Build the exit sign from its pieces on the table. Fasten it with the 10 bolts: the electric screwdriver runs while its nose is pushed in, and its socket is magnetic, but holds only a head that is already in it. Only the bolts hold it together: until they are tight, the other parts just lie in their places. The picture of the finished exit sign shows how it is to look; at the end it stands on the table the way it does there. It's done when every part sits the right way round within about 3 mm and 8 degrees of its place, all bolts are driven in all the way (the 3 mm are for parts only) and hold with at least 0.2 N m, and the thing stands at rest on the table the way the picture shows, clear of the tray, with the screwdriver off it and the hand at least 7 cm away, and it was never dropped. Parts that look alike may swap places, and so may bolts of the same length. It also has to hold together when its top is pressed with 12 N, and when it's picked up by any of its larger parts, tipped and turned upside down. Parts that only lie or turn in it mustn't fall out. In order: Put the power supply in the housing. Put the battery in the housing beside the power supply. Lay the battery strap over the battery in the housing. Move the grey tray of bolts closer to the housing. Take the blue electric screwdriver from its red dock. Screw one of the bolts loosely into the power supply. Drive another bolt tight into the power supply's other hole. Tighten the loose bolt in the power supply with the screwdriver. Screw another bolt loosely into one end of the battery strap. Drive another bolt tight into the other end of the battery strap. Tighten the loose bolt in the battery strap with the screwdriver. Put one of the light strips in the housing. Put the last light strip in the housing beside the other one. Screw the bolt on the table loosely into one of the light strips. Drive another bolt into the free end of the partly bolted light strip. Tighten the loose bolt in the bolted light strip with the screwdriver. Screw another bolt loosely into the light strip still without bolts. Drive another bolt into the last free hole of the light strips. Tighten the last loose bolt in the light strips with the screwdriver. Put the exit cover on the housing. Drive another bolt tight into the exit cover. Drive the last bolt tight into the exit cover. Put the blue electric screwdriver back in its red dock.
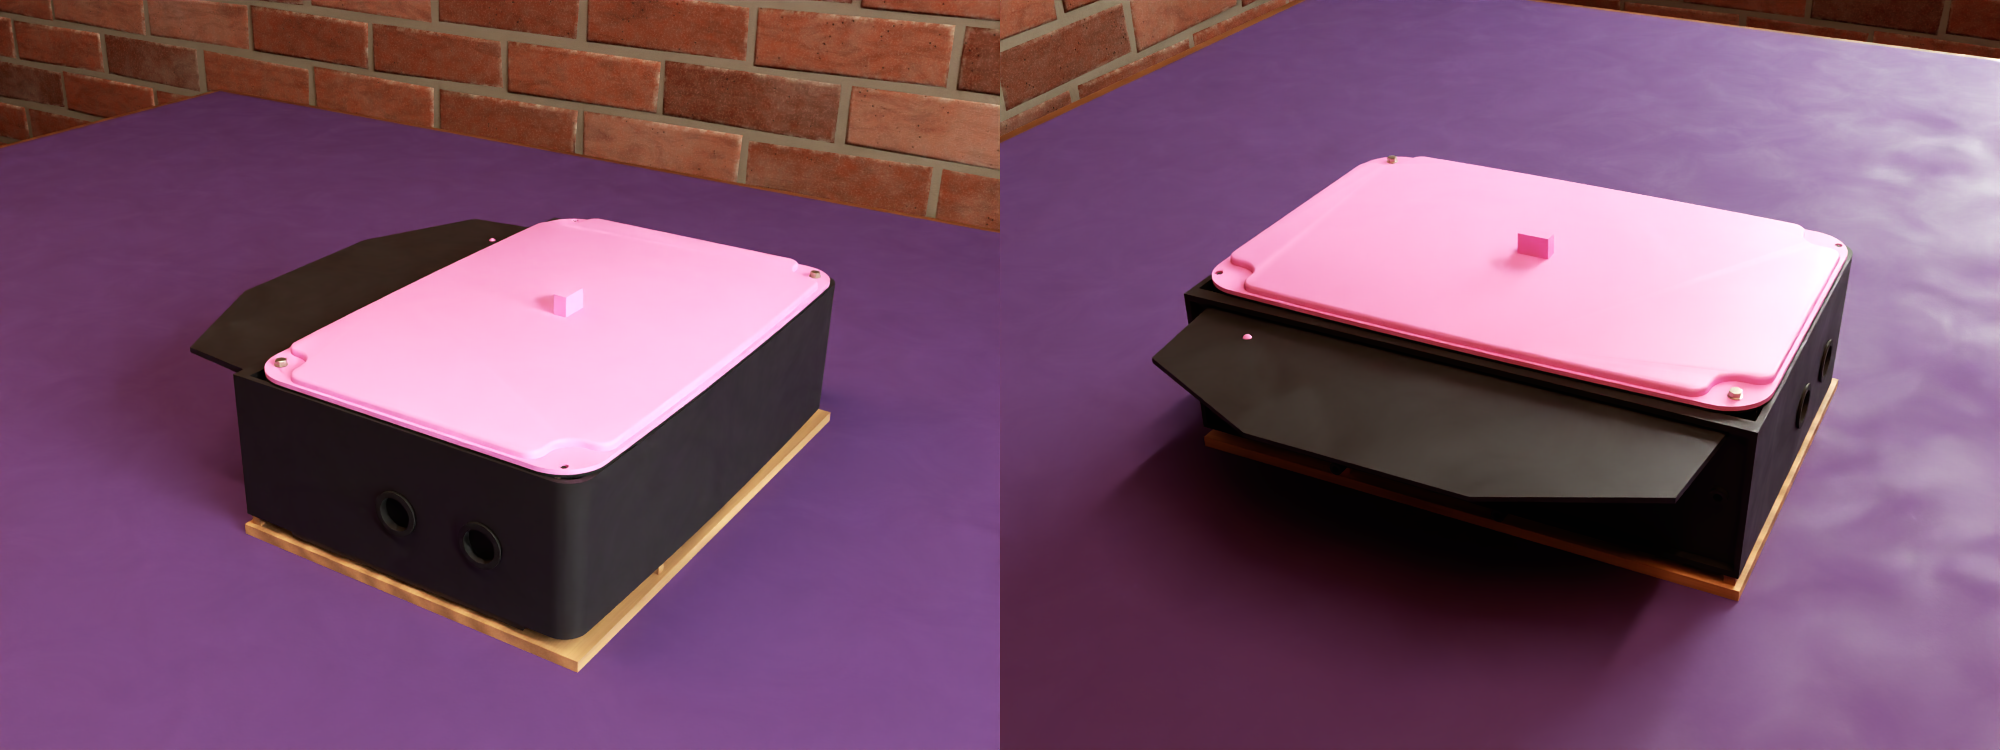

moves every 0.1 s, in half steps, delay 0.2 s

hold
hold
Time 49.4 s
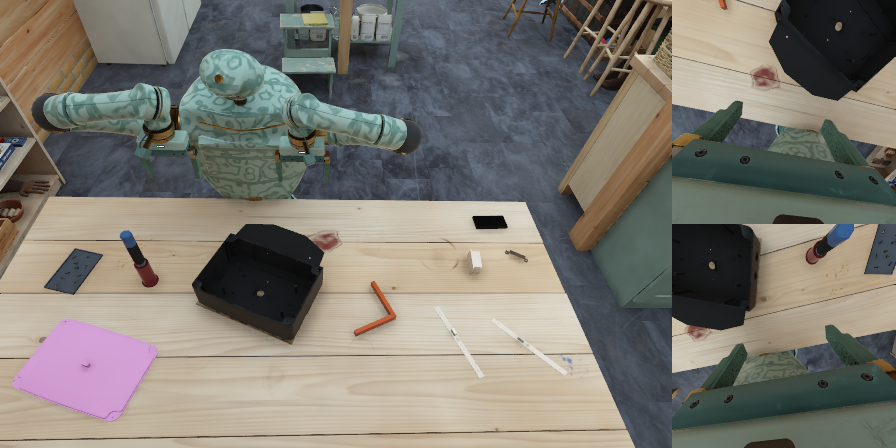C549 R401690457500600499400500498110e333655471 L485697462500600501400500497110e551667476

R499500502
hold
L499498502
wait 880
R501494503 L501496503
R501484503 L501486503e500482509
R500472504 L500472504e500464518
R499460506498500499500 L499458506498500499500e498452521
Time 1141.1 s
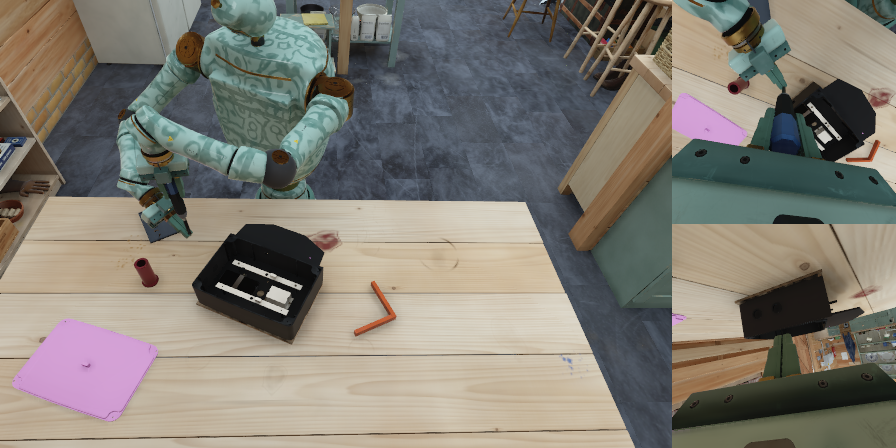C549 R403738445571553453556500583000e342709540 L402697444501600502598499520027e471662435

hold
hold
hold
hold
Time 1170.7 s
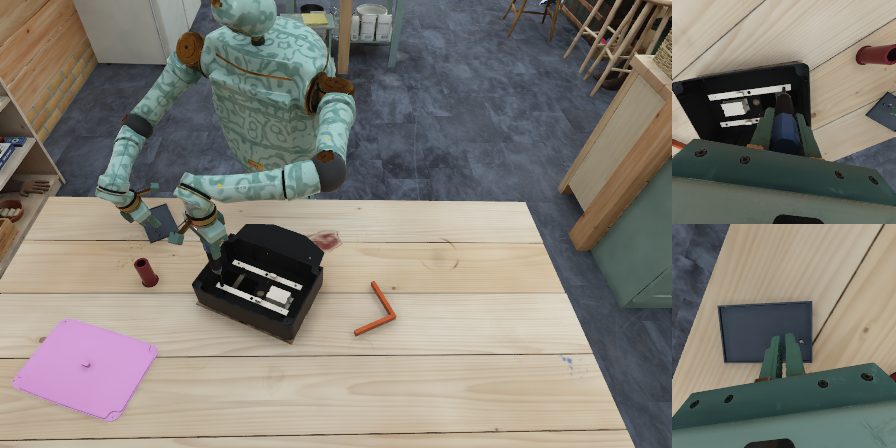C549 R363763475524594523566501425007e345711535 L429719413499600499427500569027e500657428

hold
hold
L502506501
hold
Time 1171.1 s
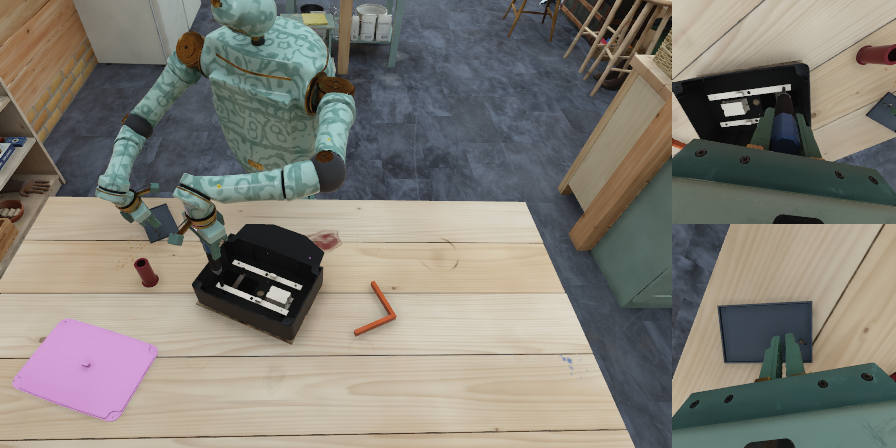C549 R363763475524594523566501425007e345711535 L429719413499600499427500569027e500657428

hold
hold
L502508501
hold
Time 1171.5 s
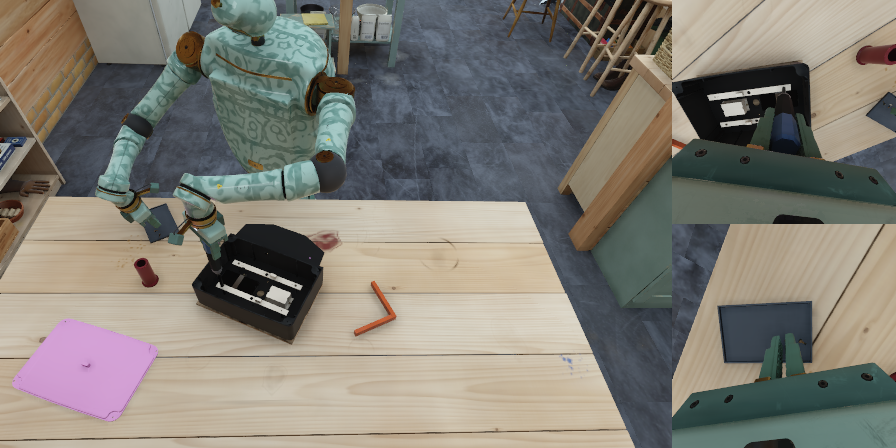C549 R363763475524594523566501425007e345711535 L429719413499600499427500569027e500657428

hold
L500502500
L500500500
L502498501
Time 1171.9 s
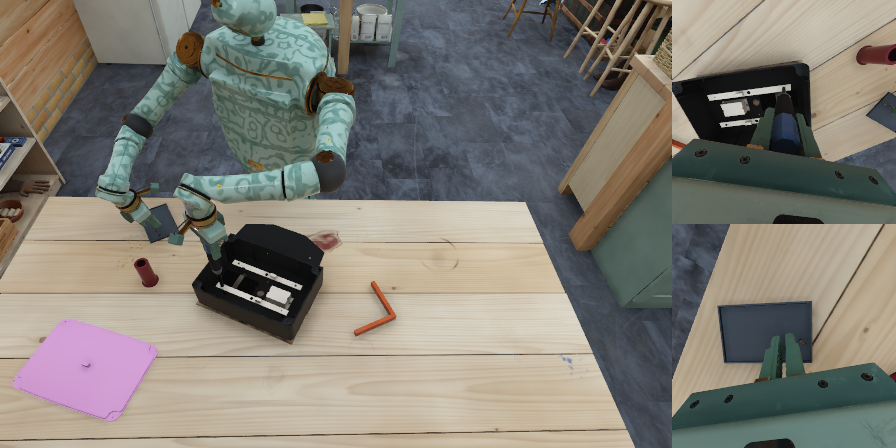C549 R363763475524594523566501425007e345711535 L429719413499600499427500569027e500657428

L502496501
hold
hold
hold
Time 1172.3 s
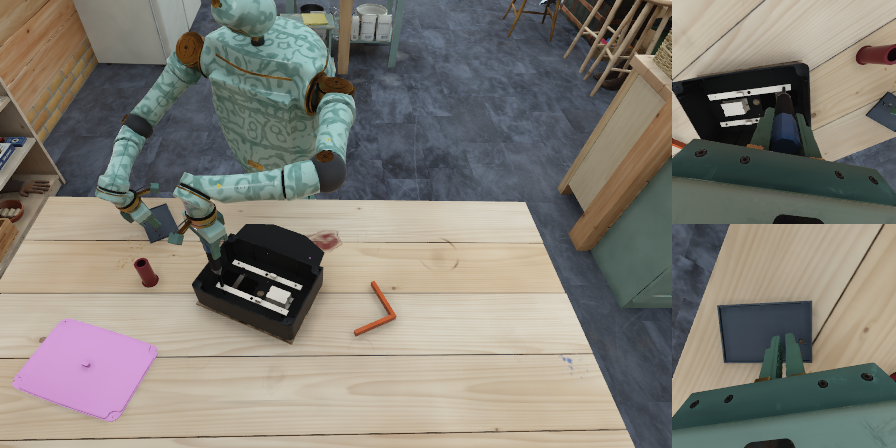C549 R363763475524594523566501425007e345711535 L429719413499600499427500569027e500656428

hold
hold
hold
hold
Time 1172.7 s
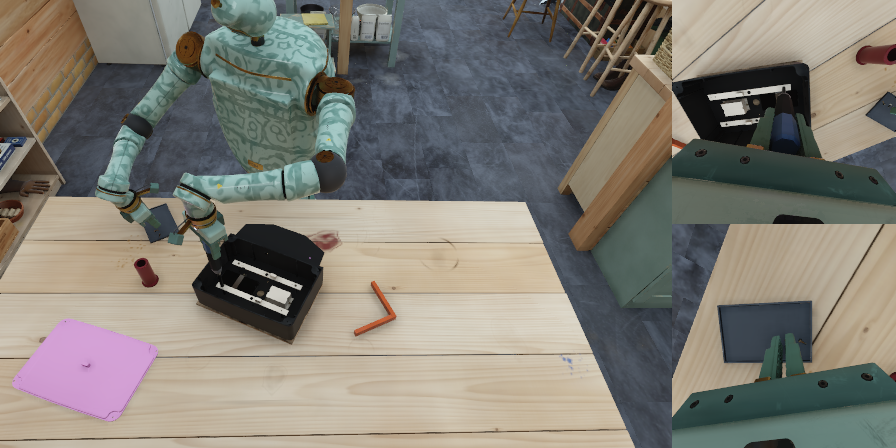C549 R363763475524594523566501425007e345711535 L429719413499600499427500569027e500656428

hold
hold
hold
hold
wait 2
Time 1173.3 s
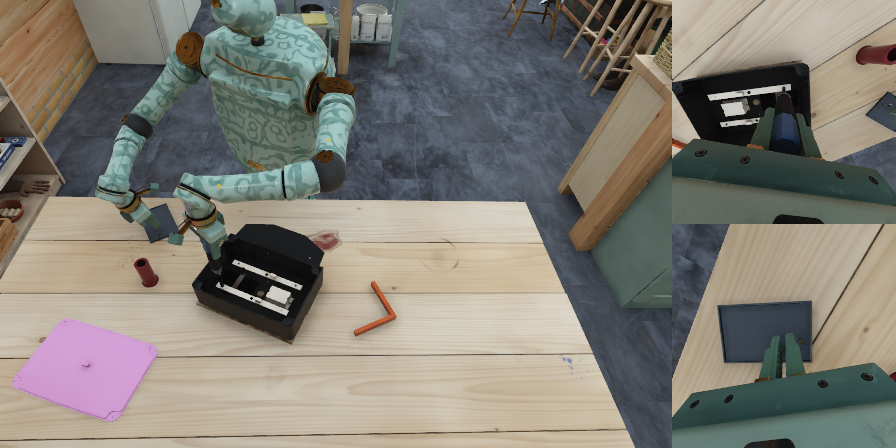C549 R363763475524594523566501425007e345711535 L429719413499600499427500569027e500656428

hold
hold
hold
hold
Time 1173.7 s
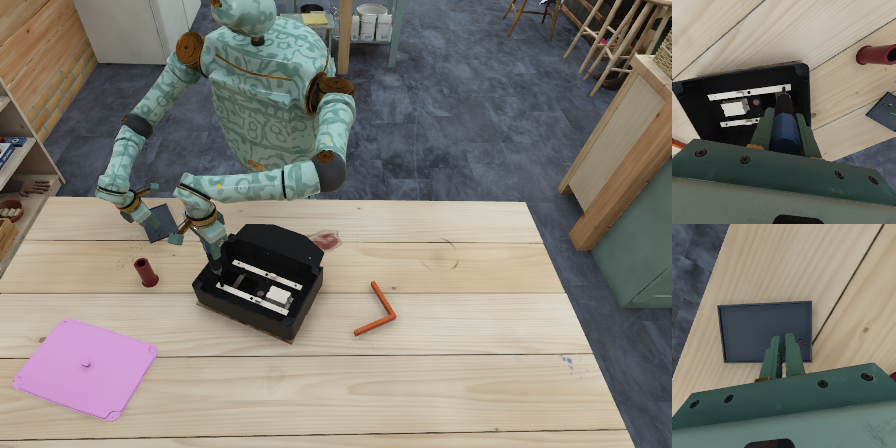C549 R363763475524594523566501425007e345711535 L429719413499600499427500569027e500656428

hold
hold
hold
hold
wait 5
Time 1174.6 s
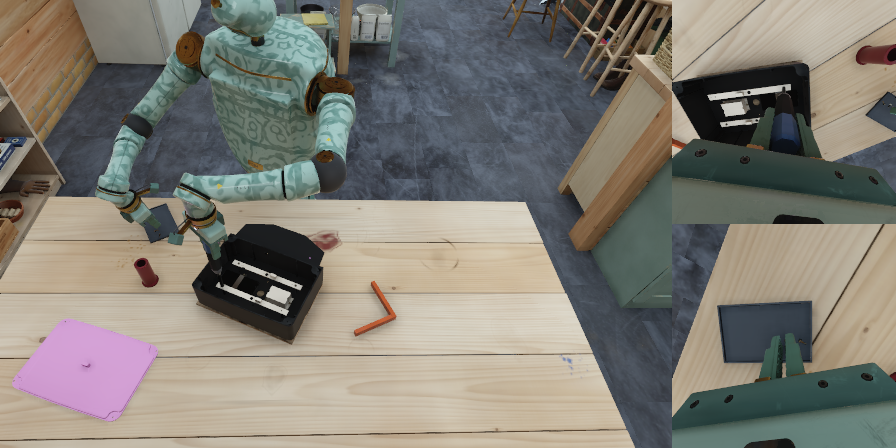C549 R363763475524594523566501425007e345711535 L429719413499600499427500569027e500656428

hold
hold
hold
hold
hold
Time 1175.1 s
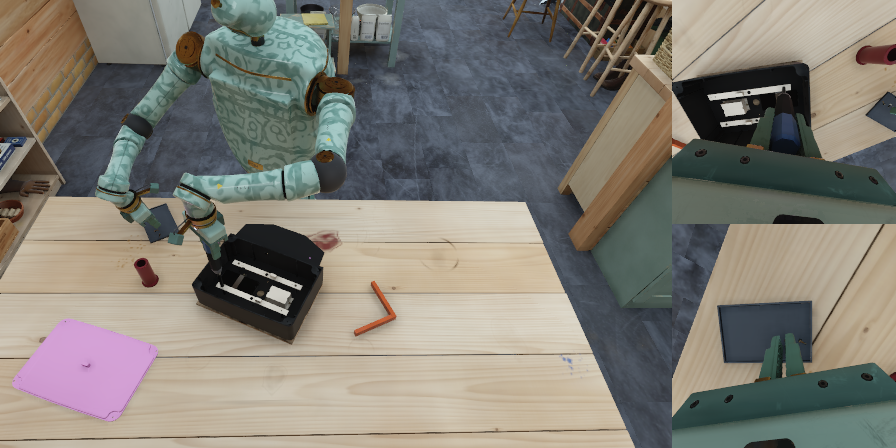C549 R363763475524594523566501425007e345711535 L429719413499600499427500569027e500656428

hold
hold
hold
hold
hold
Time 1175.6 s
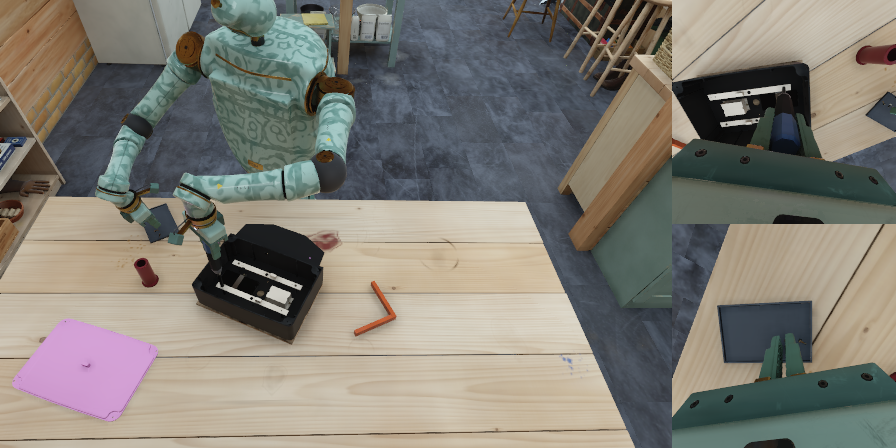C549 R363763475524594523566501425007e345711535 L429719413499600499427500569027e500656428

hold
hold
hold
hold
hold
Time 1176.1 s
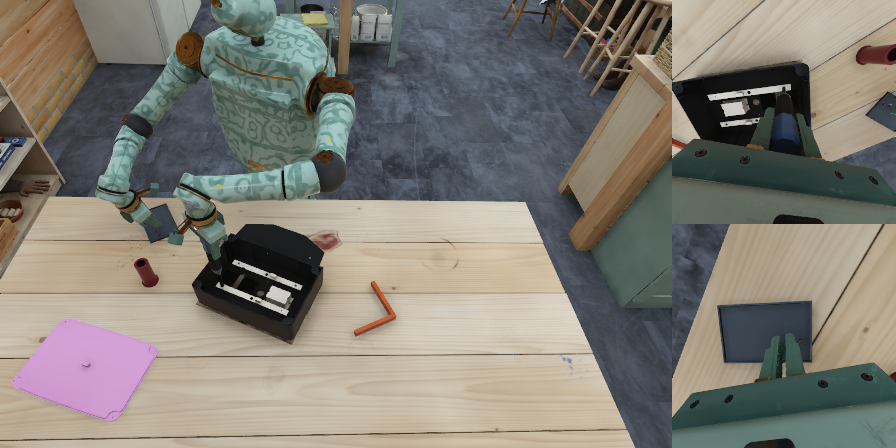C549 R363763475524594523566501425007e345711535 L429719413499600499427500569027e500656428

hold
hold
hold
hold
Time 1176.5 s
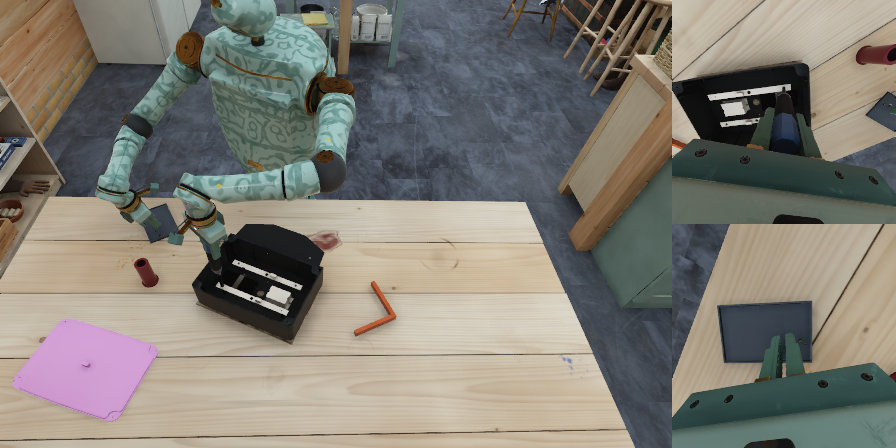C549 R363763475524594523566501425007e345711535 L429719413499600499427500569027e500656428

hold
hold
hold
hold
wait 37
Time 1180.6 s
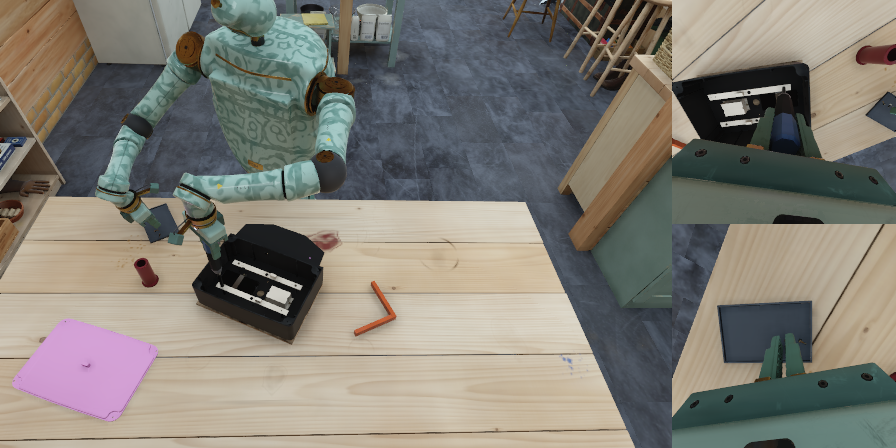C549 R363763475524594523566501425007e345711535 L429719413499600499427500569027e500656428

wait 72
R502506501500510500500
R502518501500520500500e510516512
R502524501500518500500
R502524501498512499500
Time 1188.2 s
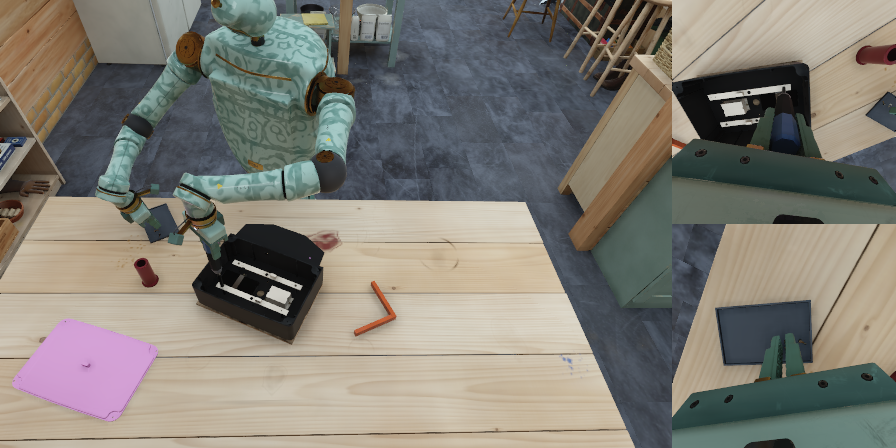C549 R363766475526594521559501419007e346712536 L429719413499600499427500569027e500657428

R501516503
R501512503500502500500
hold
hold
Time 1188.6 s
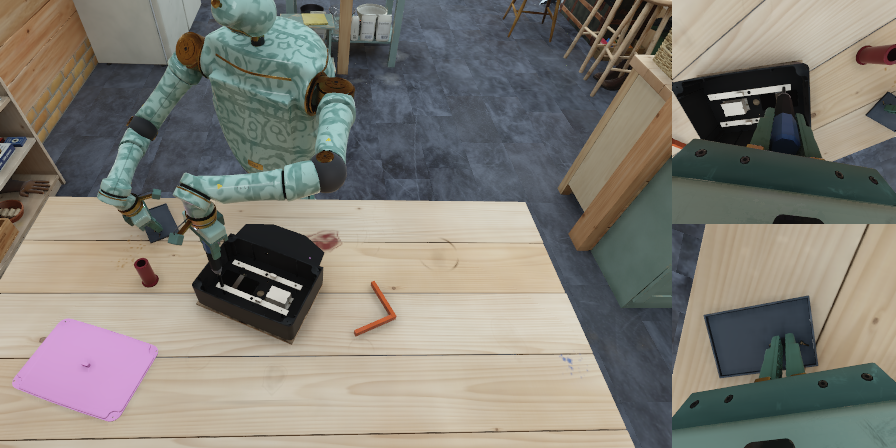C549 R363769475527594519556501417007e348715537 L429719413499600499427500569027e500656428

R500502500499500502497
hold
R501502503
hold
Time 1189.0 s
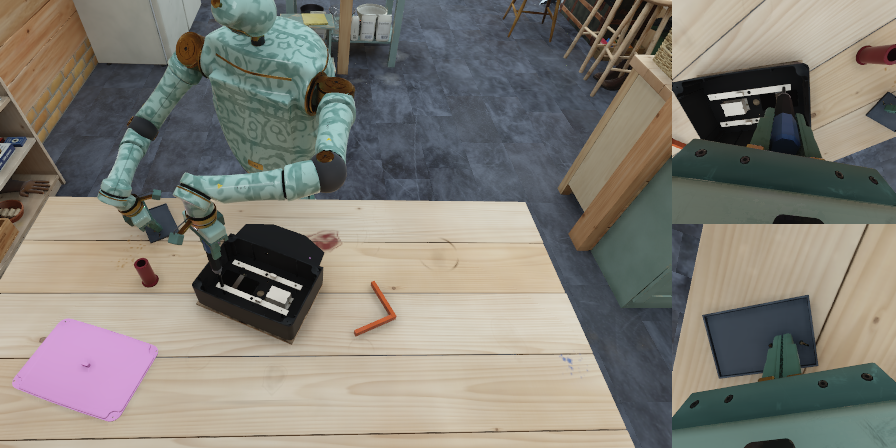C549 R363769475527595519556501417002e348715537 L429719413499600499427500569027e500657428

hold
hold
hold
hold
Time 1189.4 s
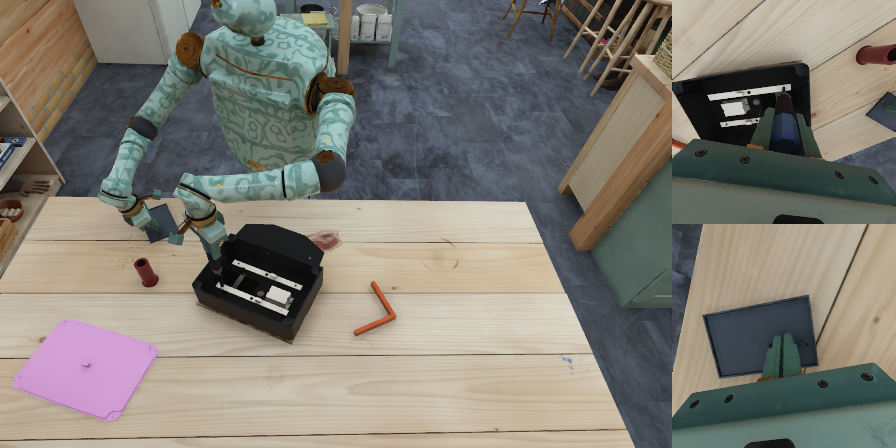C549 R363769475527595519556501417002e348715537 L429719413499600499427500569027e500657428

hold
hold
hold
hold
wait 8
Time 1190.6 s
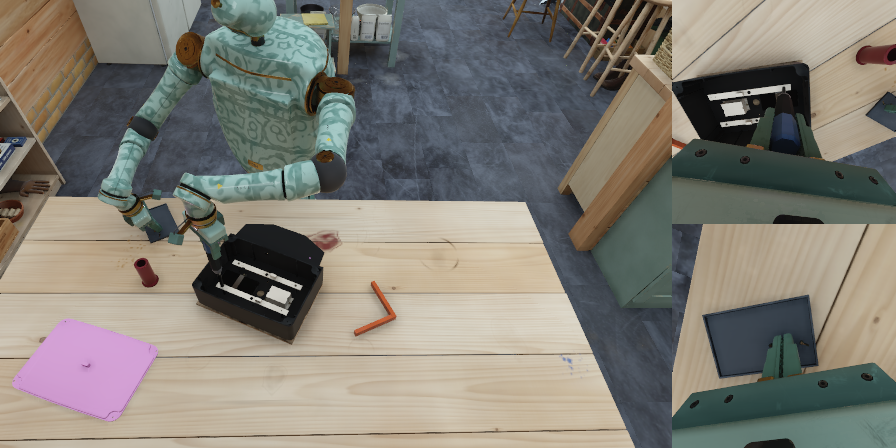C549 R363769475527595519556501417002e348715537 L429719413499600499427500569027e500657428

hold
hold
hold
hold
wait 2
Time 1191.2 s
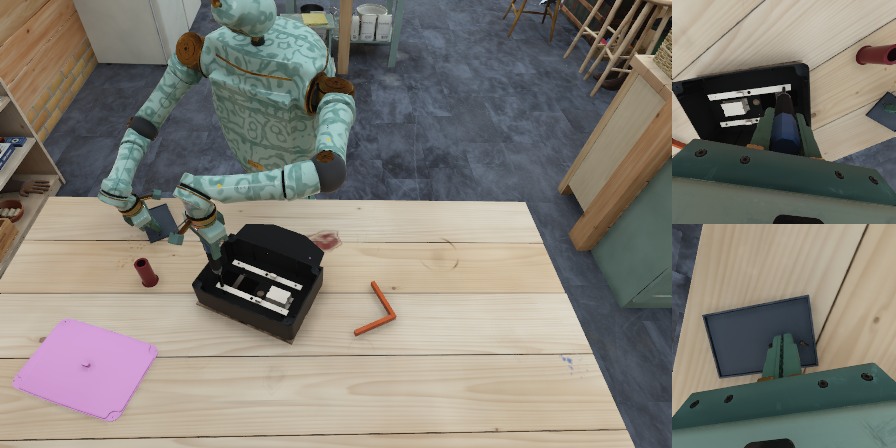C549 R363769475527595519556501417002e348715537 L429719413499600499427500569027e500657428

hold
hold
hold
hold
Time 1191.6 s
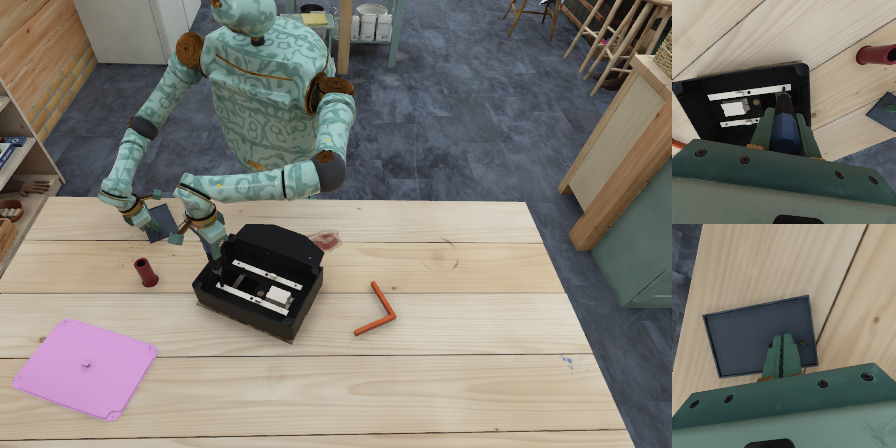C549 R363769475527595519556501417002e348715537 L429719413499600499427500569027e500657428

hold
hold
hold
hold
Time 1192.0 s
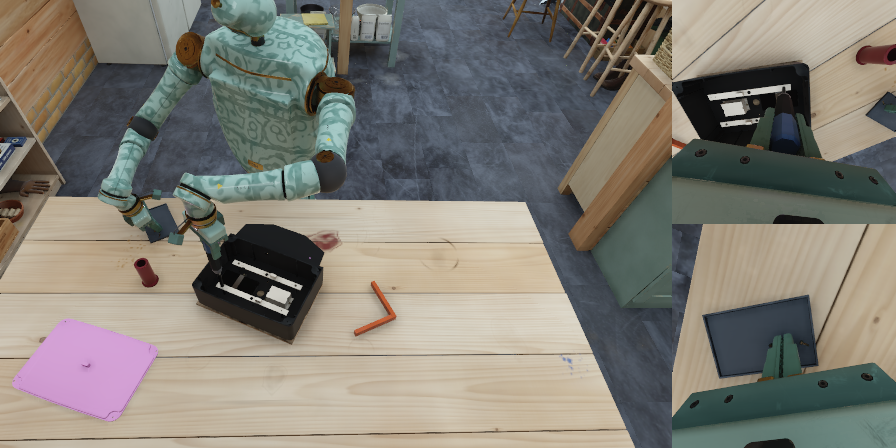C549 R363769475527595519556501417002e348715537 L429719413499600499427500569027e500657428

hold
hold
hold
hold
hold
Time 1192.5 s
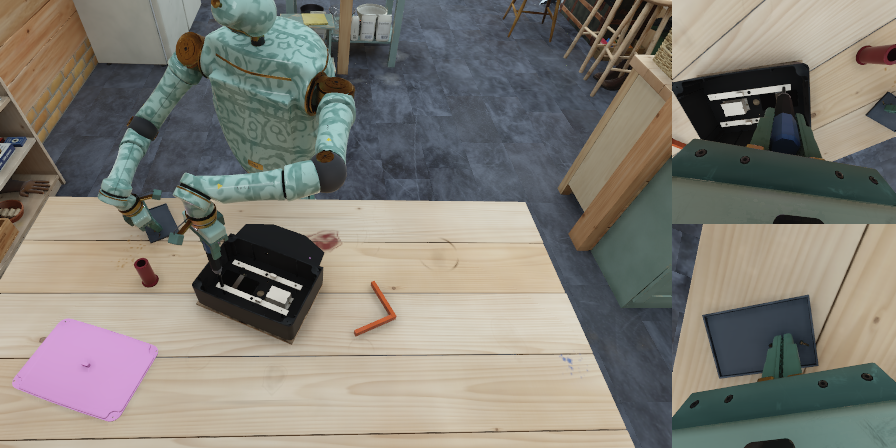C549 R363769475527595519556501417002e348715537 L429719413499600499427500569027e500657428

hold
hold
hold
hold
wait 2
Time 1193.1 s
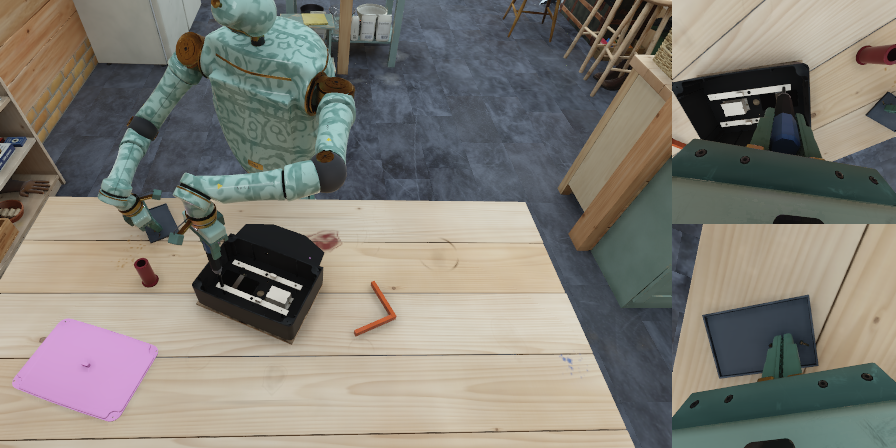C549 R363769475527595519556501417002e348715537 L429719413499600499427500569027e500657428

hold
hold
hold
hold
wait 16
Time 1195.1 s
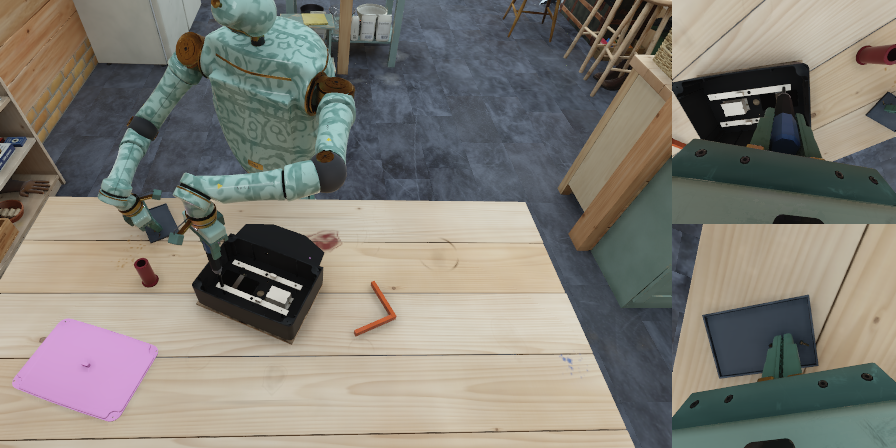C549 R363769475527595519556501417002e348715537 L429719413499600499427500569027e500657428

hold
hold
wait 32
R502502501500500500505
hold
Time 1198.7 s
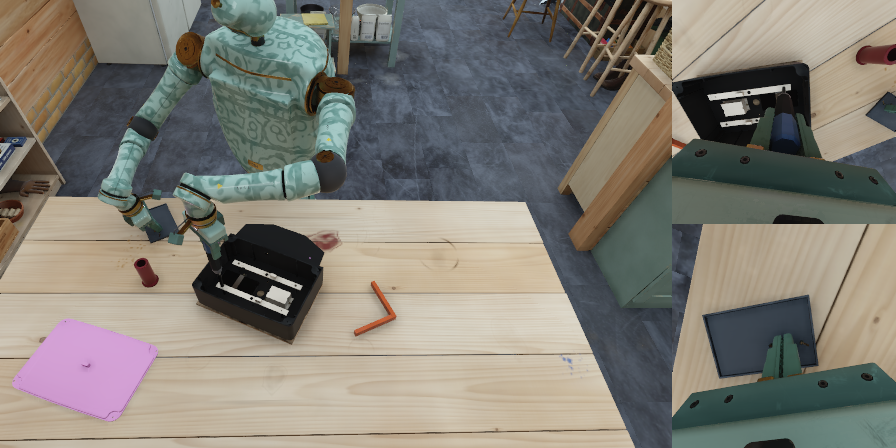C549 R363769475527595519556501417002e348715537 L429719413499600499427500569027e500657428

hold
R502500501
R500498500
R496498498
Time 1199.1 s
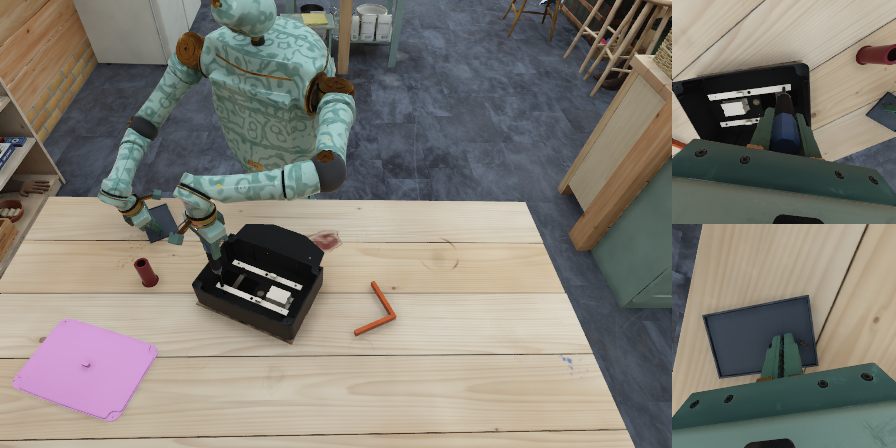C549 R363769475527595519556501417004e348715537 L429719413499600499427500569027e500657428

hold
R498500499
R500502500
hold
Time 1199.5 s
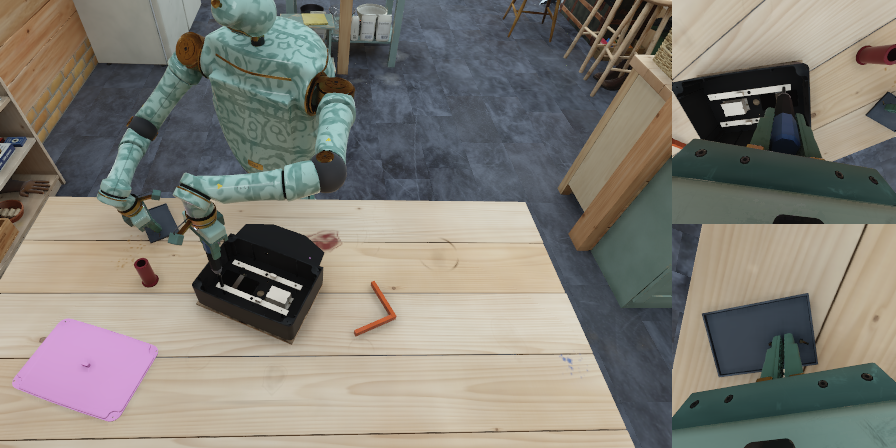C549 R363769474527595519556501417004e348714537 L429719413499600499427500569027e500656428

hold
hold
hold
hold
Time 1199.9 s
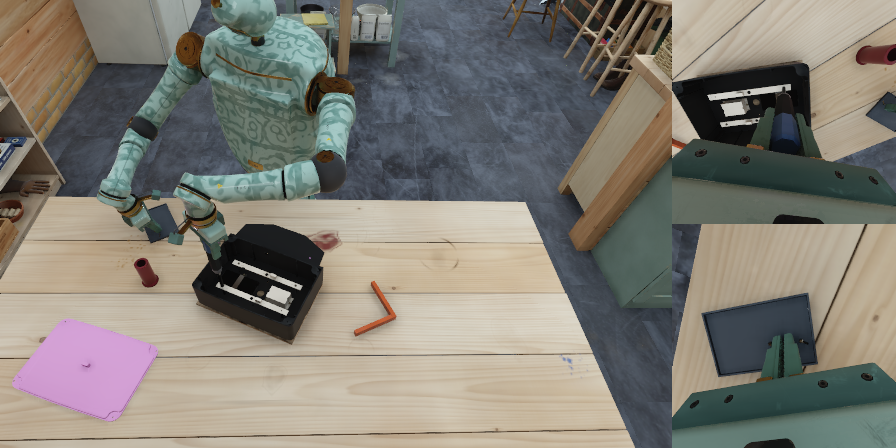C549 R363769474527595519556501417004e348714537 L429719413499600499427500569027e500657428

hold
hold
hold
hold
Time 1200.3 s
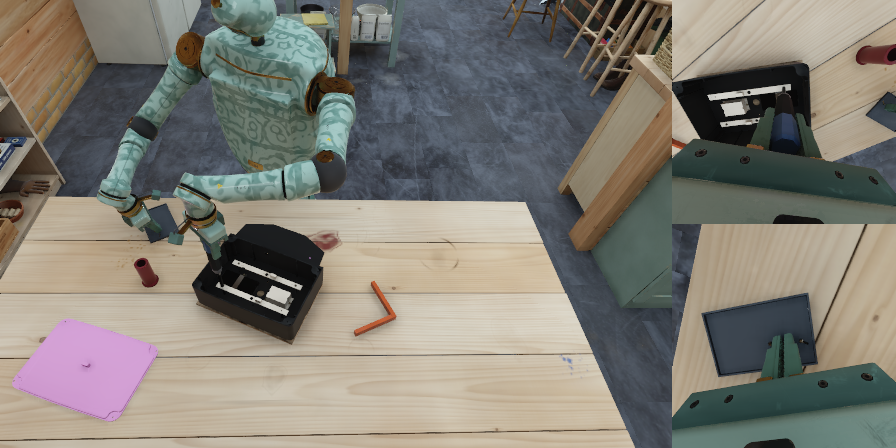C549 R363769474527595519556501417004e348714537 L429719413499600499427500569027e500657428

hold
hold
hold
R500502500500500500497
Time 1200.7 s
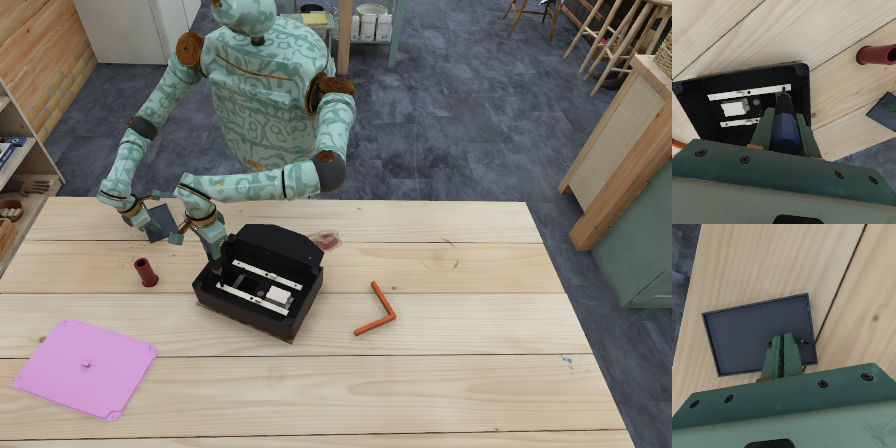C549 R363769474527595519556501417004e348714537 L429719413499600499427500569027e500657428

hold
hold
R501502503
hold
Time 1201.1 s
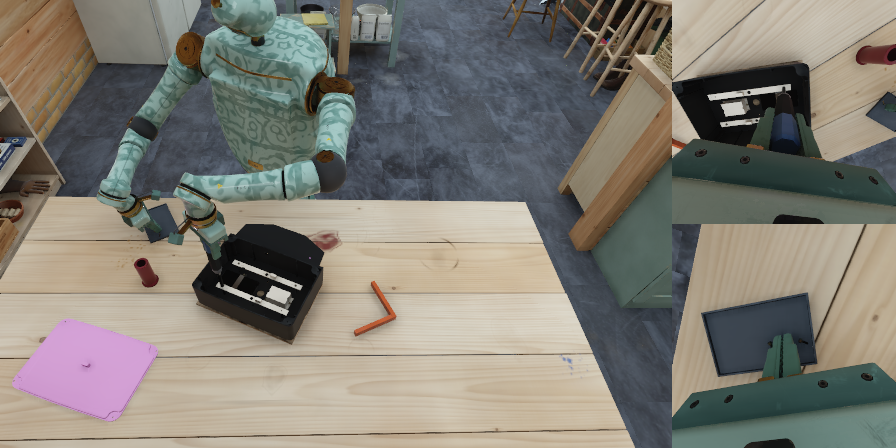C549 R363769474527595519556501417002e348714537 L429719413499600499427500569027e500657428

R501502503500500500504
hold
hold
hold
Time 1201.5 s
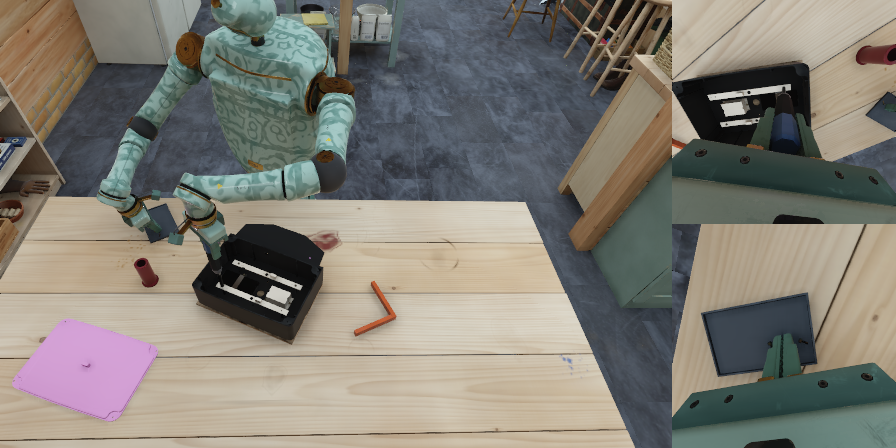C549 R363769474527595519556501417002e348714537 L429719413499600499427500569027e500657428

hold
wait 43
L502496501
R502490501502502501500 L502490501
R504476502503506499500 L502480501
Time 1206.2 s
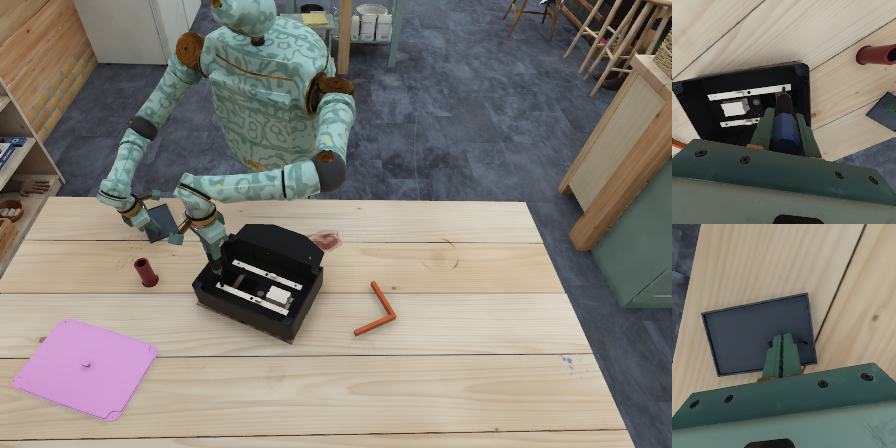C549 R363769474527595519556501417002e348714537 L429719413499600499427500569027e500657428

R512468495504532500500 L500454500
R520470487507562499500 L498434504
R525474481513576497500 L485432517500524500500
R528480480515580496500e496500503 L470442534500556500500
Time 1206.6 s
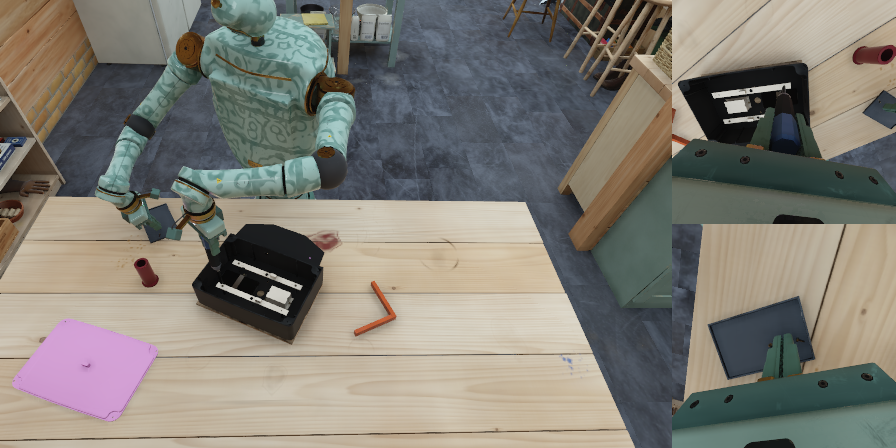C549 R366763472532594513526505404002e345712537 L429708414499600499429500570027e500651428

R529482481516580495500 L460454545500576500500
R528482480518580491500 L458464549500582500500
R528482480521578490500 L459470551500584500500
R527484482521578488500 L462472550500584500500
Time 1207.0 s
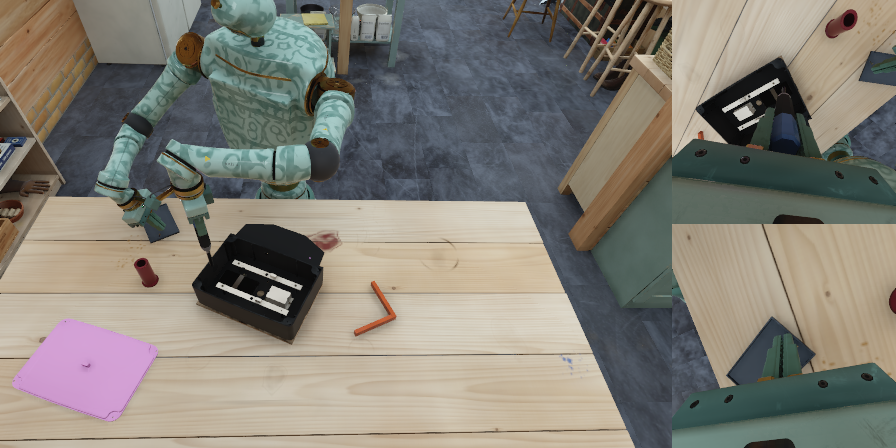C549 R372759468542591503467518407002e344712538 L419699423499600500479500598027e494649429

R527484482523578485500 L459470551500584500500
R527484482526576484500e504504506 L458470553500584500500e453510510
R529484481527574482500 L457470552500584500500
R530482479528574480500 L458470549500582500500
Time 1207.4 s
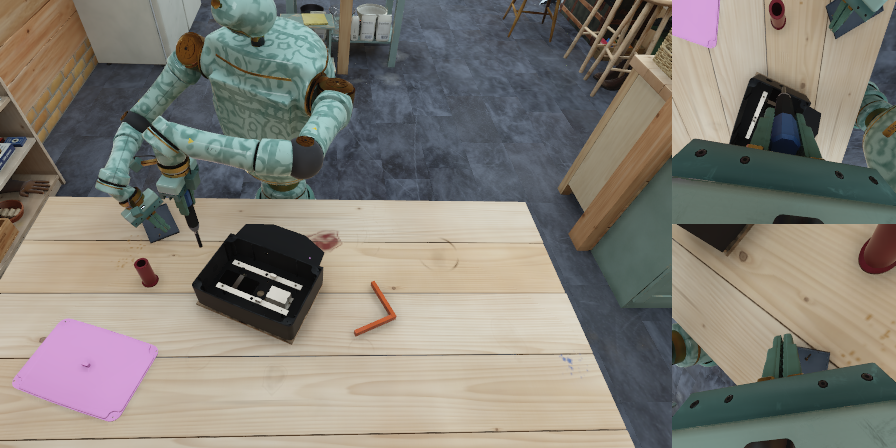C549 R378756464550586492425538445002e344711539 L410693435499600501542500591027e484650431

R526480479531572477500 L464476540500570500500
R525482481532572476500 L473482531500552500500
R527482482533570474500 L487490518500528500500
R529480483534568472500 L496494509502510501500
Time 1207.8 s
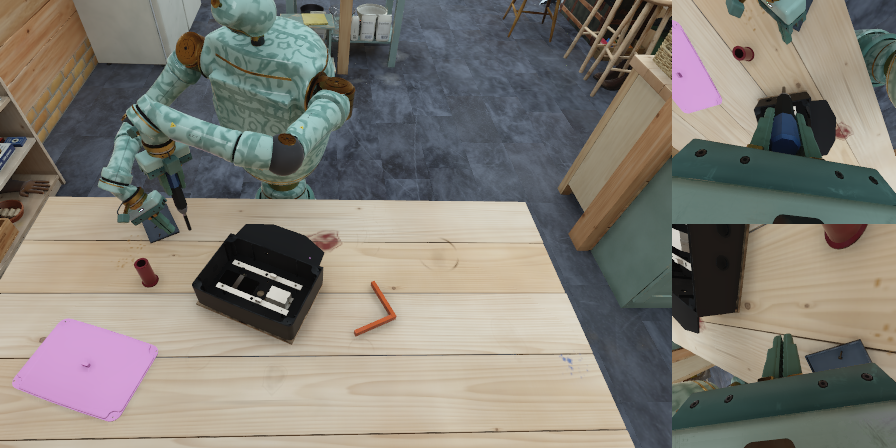C549 R383752460556581483418556495002e344712540 L403689443500600501577499564027e474650435

R529480483536566468500e505510507
R527482482536566467500
R527482482539564466500
R527480482539562466500 L502496501
